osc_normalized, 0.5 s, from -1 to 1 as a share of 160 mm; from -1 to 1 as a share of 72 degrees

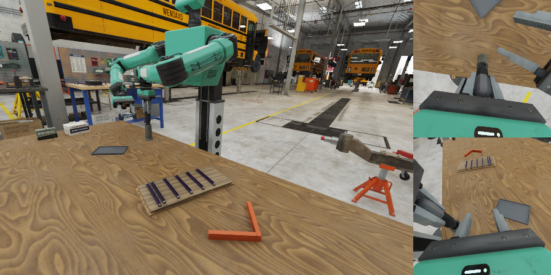R 438 -135 925, 17 80 -57, 98 -21 0, 51. L 343 -96 935, 0 0 -100, 0 -100 0, 30. Base. Camera 947 840 1155, -74 -59 -33, -64 77 4

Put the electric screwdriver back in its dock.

[0.000, 0.000, 0.000, 0.000, 0.000, 0.000, 0.08, -0.001, -0.006, -0.043, 0.000, 0.000, 0.000, 0.64, 0.000, 0.000, 0.000]
